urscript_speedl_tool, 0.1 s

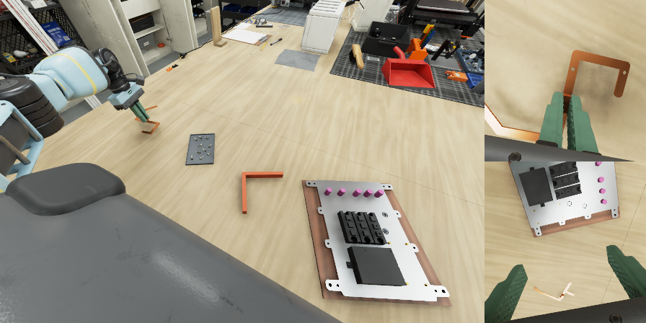R 399 156 121, 0 100 0, 6 0 100, 91. L -383 454 571, 25 97 -7, -26 0 -97, 7. Base. Head 28 52. Camera 497, 0 79 61, 100 0 0

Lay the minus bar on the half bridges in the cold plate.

speedl(in_tool([0.000, 0.000, 0.000, 0.00, 0.00, 0.00]), a=5) # right
rq_move(45) # right
speedl(in_tool([0.028, -0.012, -0.075, 0.00, 0.00, 0.00]), a=5) # left
rq_move(254) # left
set_base([0.000, 0.000, 0.00])
set_head([0.00, 0.00])
